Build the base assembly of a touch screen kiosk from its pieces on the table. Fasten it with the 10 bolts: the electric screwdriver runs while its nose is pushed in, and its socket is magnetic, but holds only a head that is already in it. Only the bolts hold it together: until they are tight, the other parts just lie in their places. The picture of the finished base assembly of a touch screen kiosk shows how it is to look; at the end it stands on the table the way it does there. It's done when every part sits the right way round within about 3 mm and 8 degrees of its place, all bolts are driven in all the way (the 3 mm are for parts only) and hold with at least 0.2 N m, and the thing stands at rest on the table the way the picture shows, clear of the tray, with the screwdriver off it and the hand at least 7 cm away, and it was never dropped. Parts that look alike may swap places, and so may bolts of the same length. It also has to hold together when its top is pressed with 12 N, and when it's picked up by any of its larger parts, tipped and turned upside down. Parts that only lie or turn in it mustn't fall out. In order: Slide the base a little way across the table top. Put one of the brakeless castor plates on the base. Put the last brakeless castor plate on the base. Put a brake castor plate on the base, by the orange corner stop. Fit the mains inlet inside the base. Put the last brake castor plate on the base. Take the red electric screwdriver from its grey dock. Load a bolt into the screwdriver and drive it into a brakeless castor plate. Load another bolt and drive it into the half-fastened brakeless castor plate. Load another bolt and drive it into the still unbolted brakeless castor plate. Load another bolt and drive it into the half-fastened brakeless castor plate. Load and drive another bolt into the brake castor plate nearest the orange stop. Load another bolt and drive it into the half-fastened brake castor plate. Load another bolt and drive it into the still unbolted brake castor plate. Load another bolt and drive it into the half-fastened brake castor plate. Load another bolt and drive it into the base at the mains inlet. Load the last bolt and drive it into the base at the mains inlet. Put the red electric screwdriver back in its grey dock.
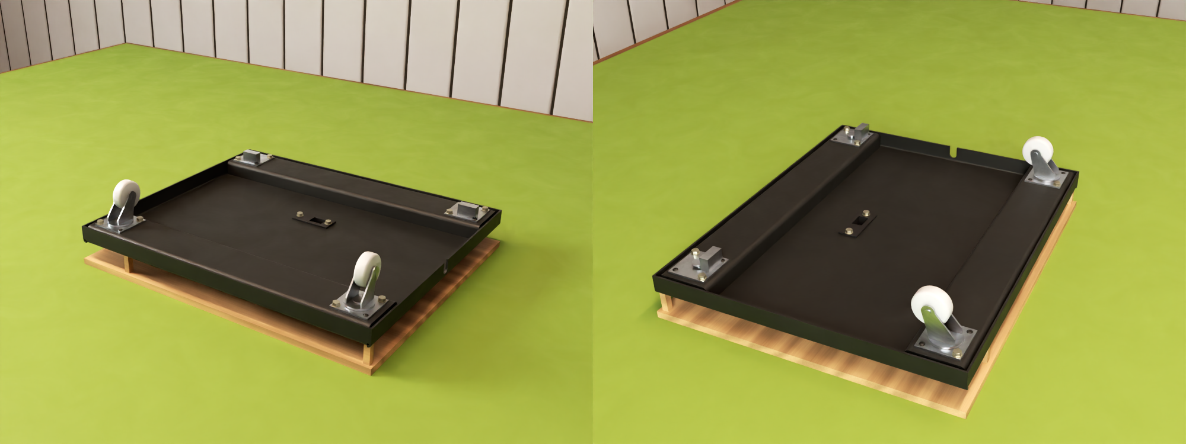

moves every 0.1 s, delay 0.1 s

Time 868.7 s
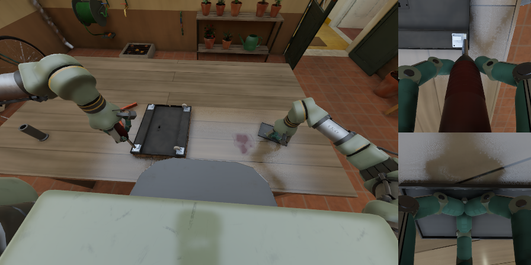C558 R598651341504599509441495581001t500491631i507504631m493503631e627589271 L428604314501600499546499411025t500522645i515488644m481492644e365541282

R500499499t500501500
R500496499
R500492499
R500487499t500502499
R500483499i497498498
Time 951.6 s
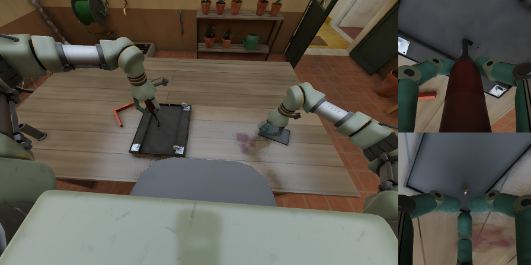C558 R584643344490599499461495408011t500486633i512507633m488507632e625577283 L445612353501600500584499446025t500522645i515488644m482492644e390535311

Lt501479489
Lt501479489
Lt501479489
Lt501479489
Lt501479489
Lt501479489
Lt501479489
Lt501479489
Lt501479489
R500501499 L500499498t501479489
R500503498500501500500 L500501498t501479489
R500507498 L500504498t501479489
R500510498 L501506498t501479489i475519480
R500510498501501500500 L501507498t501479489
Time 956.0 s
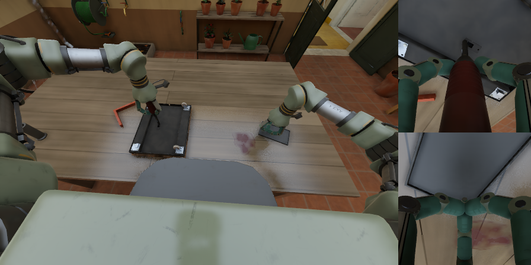C558 R584641344489599499460495408000t500492631i507504631m493504630e625576283 L445615353501600500584500446025t500522645i514487644m481493644e390537312

Lt501479489
Lt501479489
Lt501479489i476521480
Lt501479489
Lt501479489
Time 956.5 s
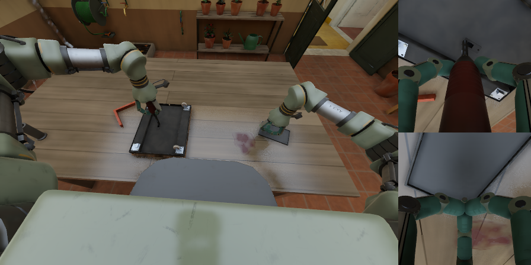C558 R584641344489599499460495408000t500492631i507504631m493504630e625576283 L445615353501600500584500446025t500522645i514487644m481493644e390537312

Lt501479489
Lt501479489m525511484
Lt501479489
L499503498t501479489
L499501498t501479489i477522480
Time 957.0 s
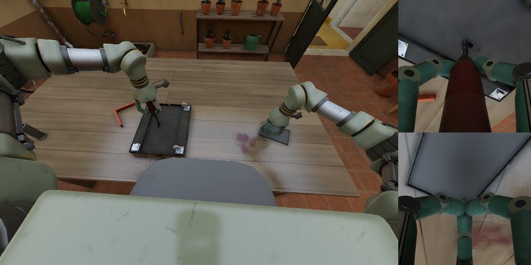C558 R585641344489599499460495408000t500492631i507504631m493504630e625576283 L445615353501600500584500446025t500522645i514487644m481493644e390537312

L499498498t501479489
L499495498t501479489
L499491498t501479488
L500487498t501478489i477521481
L500480498t501478489i478521482
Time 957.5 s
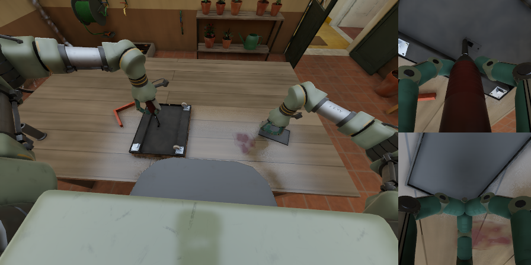C558 R585642343489599499460495408000t500492631i507504631m493504630e626576283 L445613353501600500584499446025t500522645i514487644m481493644e390536312

L501474498t501478489i477521481
R500498498500500500500 L501476498t501478488i476521479
L501481499t501478488
L500488500t501478488
Lt501478489i476521480
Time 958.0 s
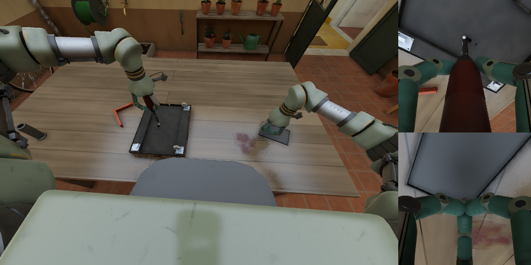C558 R585641343490599499460495408000t500492631i507504631m493504630e626576283 L446606353501600500584499446025t500522645i514488644m481493644e390532311

Lt501478489
Lt501478489
Lt501478489
Lt501478488m525510484
R500499499 Lt501478488
Lt501478488
Lt501478489
Lt501478489
Lt501478489
Lt501478488
Lt501478488
Lt501478488
Lt501478488
Lt501478488
Lt501478488
Lt501478488
Lt501478488
Lt501478489i477522480
Lt501478489
Lt501478488
Lt501478488
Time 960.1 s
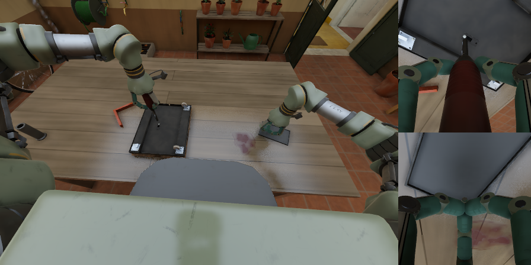C558 R585642343490599499460495408000t500492631i507504631m493504630e626576283 L445605353501600500584499446025t500522645i515488644m482493644e390531310

Lt501478488
Lt501478488
Lt501478488
Lt501478488
Lt501478488
Lt501478488
Lt501478488
Lt501478488
Lt501478488
Lt501478488
Lt501478488
Lt501478488
Lt501478488
Lt501478488
Lt501478488
Lt501478488
Lt501478488
Lt501478488
Lt501478488
Lt501478488
Lt501478488
Lt501478488
Lt501478488
Lt501478488
Lt501478488
Lt501478488
Lt501478488
Lt501478488
Lt501478488
Lt501478488
Lt501478488
Lt501478488
Lt501478488
Lt501478488
Lt501478488
Lt501478488
Lt501478488
Lt501478488
Lt501478488
Lt501478488
Lt501478488
Lt501478488
Lt501478488
Lt501478488
Lt501478488
Lt501478488
Lt501478488
Lt501478488
Lt501478488
Lt501478488
Lt501478488
Lt501478488
Lt501478488
Lt501478488
Lt501478488
Lt501478488
R498498499500498500500 L502497497500501499500t501478488
R495498499501494501500 L506497495500503496500t501478488
R489497498502486503500 L514497491501508490500t501478488
R482496495504476505500 L526498486501513483500t501478488
R476494493506466507500 L536498481502518476500t501478488
R472493492508460508500 L544500478503522471500t501478488
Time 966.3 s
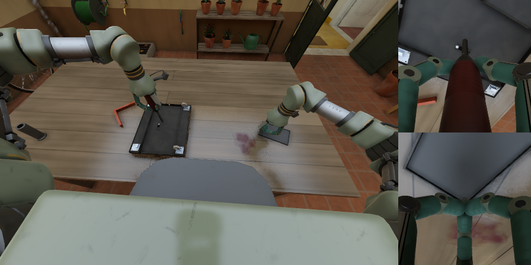C558 R581641343486599499477496403000t500492631i507504631m493504630e625576283 L451605350513599500577490438025t500522645i515488644m482493644e387533309

R471492492509457509500 L547500478505523469500t501478488e486530492
R471493493511457509500 L549500478507523468500t501478488
R471493494512457509500e497502501 L550499478509522467500t501478488
R471495494513457509500 L552500477511521467500t501478488
R469495493514457509500 L552501476512520467500t501478489m525510485
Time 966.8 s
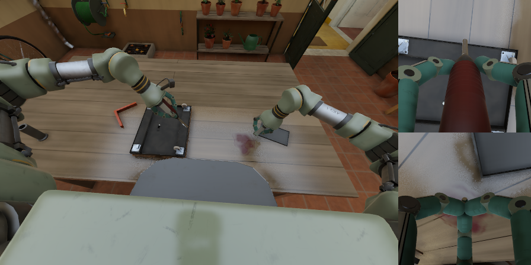C558 R568640340473596501542513410000t500492631i507504631m493504630e625577283 L475607341557582497540469414025t500522645i515488644m482493644e381550305

R469493493515457509500 L551501476513518469500t501478489
R470494492516458508500 L547504479512514473500t501478489
R470494492518458508500 L541507483510510480500t501478488
R470495492519459508500 L533510489507506487500t501478489
R469495492520459508500 L523509493t501478489
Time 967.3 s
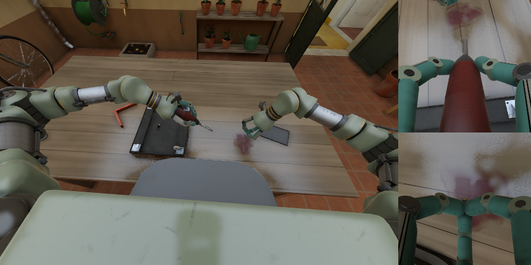C558 R555638337460592503582537455000t500492631i507504631m493504630e625578283 L494608333581559494512474404025t500522645i515488644m482493644e384566305

R469494492520460508500 L514508497t501478489e510508507
R469494492521460508500 Lt501478489
R470493492522461508500 Lt501478489
R471494492524461507500 Lt501478489
R472494492525462507500 L500498498t501478489
